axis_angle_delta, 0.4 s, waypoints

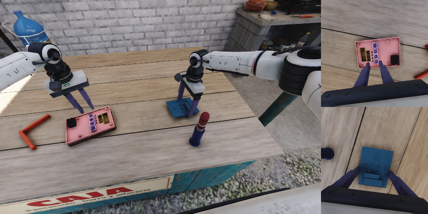R 580 -232 27, -1 9 -100, 99 14 0, 111. L 594 233 95, 0 -6 -100, -29 95 -6, 34. Base. Camera 146 -15 556, 64 -13 -76, -20 -98 0

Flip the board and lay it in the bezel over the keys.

right position: -1.9 3.1 6.0; rotation: 1.00 0.03 -0.08 13.4; gripper: 10.1
left position: -2.5 -3.3 4.6; rotation: -0.77 0.13 0.62 21.3; gripper: 9.0
base: 0.0 0.0 0.0
